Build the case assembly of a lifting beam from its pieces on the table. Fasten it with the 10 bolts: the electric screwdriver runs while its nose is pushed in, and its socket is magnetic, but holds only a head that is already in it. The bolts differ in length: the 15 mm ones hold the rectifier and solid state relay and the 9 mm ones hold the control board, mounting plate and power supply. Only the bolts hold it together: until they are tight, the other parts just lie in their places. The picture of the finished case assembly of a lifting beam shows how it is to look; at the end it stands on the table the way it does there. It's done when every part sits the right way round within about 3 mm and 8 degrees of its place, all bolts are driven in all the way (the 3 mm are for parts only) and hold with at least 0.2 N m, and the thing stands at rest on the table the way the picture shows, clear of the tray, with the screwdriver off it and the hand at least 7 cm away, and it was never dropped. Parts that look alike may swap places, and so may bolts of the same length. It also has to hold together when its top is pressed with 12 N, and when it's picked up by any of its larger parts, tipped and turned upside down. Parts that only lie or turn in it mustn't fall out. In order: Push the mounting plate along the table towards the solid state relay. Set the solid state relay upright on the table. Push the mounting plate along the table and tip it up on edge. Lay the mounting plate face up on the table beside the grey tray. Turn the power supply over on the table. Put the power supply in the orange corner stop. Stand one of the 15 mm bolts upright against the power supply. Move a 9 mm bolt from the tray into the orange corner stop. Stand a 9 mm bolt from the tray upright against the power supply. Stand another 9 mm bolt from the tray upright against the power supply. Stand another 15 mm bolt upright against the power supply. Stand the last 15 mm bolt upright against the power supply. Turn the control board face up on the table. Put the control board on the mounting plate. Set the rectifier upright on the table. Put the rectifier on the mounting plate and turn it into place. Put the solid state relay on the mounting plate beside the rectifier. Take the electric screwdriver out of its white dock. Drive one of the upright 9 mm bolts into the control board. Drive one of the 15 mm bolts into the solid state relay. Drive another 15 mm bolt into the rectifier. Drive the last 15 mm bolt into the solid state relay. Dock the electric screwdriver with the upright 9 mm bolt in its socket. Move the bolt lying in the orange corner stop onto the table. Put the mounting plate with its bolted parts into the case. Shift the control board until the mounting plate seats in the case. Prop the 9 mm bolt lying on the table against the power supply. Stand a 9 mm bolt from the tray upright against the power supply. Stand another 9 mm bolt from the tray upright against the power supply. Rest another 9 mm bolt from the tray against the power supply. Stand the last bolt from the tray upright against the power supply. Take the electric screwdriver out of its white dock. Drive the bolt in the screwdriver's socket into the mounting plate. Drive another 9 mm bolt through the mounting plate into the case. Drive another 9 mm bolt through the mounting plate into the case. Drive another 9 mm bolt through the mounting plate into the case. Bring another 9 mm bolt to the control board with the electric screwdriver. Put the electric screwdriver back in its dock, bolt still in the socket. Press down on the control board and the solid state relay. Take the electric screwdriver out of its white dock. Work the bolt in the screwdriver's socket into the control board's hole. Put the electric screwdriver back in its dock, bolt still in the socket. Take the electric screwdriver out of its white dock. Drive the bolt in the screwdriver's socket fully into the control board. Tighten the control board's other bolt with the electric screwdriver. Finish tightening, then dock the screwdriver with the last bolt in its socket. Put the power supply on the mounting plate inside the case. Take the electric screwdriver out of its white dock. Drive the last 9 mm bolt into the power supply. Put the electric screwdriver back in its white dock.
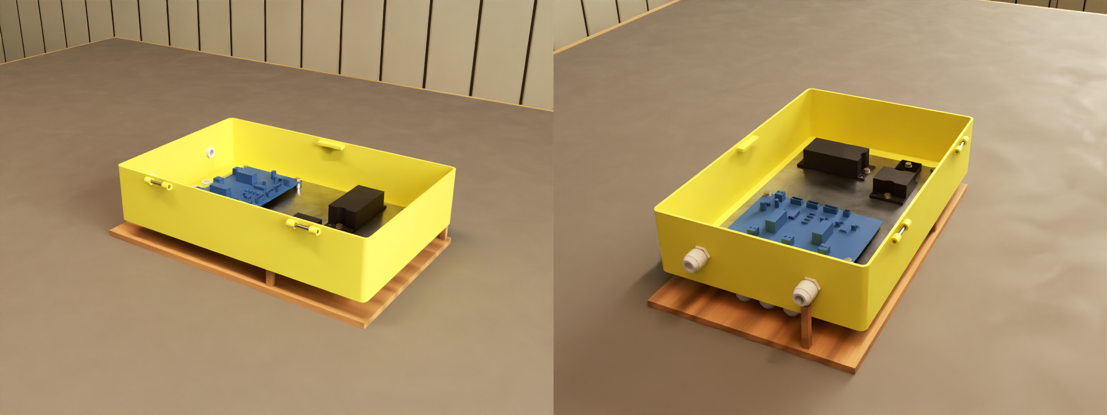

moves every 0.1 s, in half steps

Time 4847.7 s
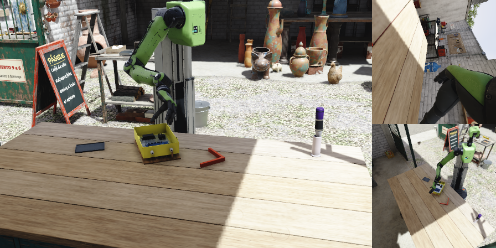C521 R470642634457564436574485435096t515487623i521602625m504606625r488607622e430609740

R507456459482478524500
R505454460481478525500
R504452461480480527500
R504450463480480527500
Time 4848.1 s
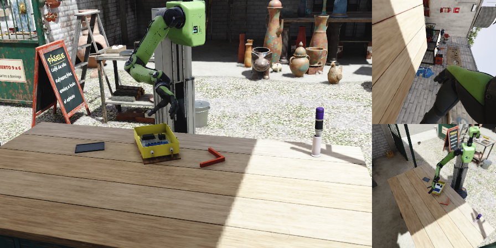C521 R471632625457546422585491448096t515487623i521602625m504606625r488607622e432607737

R505450464479482525500
R505450464479482525500
R504450467479484525500
R503450470479486525500
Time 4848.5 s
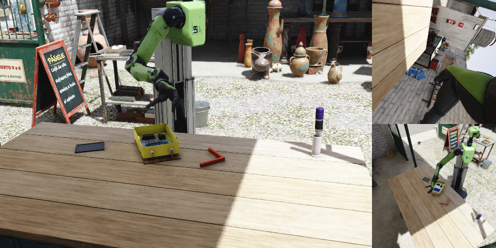C521 R472621618461526412592501460096t515487623i521602625m504606625r488607622e433605734

R503456474482488522500
R504460480484490518500
R504470485487492515500
R501476488490494511500
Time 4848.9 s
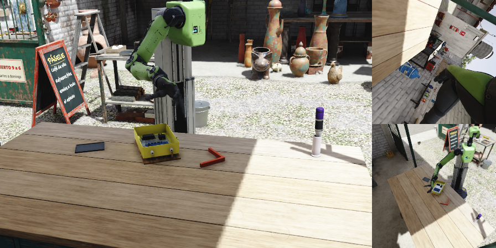C521 R473613614465511407593508465096t515487623i521602625m504606625r488607622e434603732

R501488493
hold
R500500500500500500500
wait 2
B500500501
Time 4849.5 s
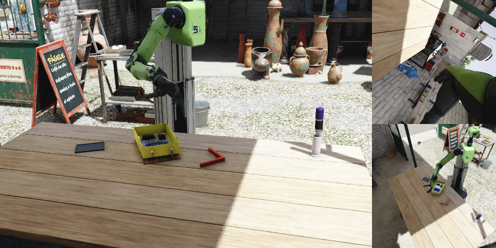C521 R473612613465509407594509466096t515487623i521602625m504606625r488607622e434603731

R507500501 B500500506
R524500500498498501500 B500500516
R549502501496496500500 B500500528
R569502501496494500500 B500500539
